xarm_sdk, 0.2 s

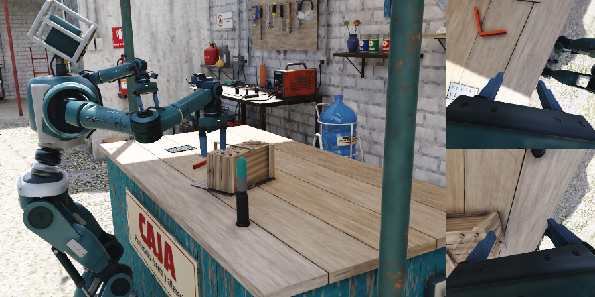R 509 -307 207, 0 0 -100, -78 -62 0, 108. L 391 321 274, 11 -32 -94, -94 -34 0, 69. Base. Camera 65 -1819 599, 29 93 -24, 95 -31 -3
right.set_servo_cartesian([509.2, -307.0, 206.7, 180.0, 0.4, -51.6])
right.set_gripper_position(832)
left.set_servo_cartesian([391.4, 321.0, 274.1, -179.9, -19.6, -70.3])
left.set_gripper_position(537)
base.move(0.0, 0.0, 0.0)

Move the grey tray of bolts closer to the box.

right.set_servo_cartesian([509.3, -304.3, 207.5, 179.9, 0.3, -51.5])
left.set_servo_cartesian([391.4, 323.6, 273.0, -180.0, -19.7, -70.2])
base.move(0.0, 12.4, 4.0)
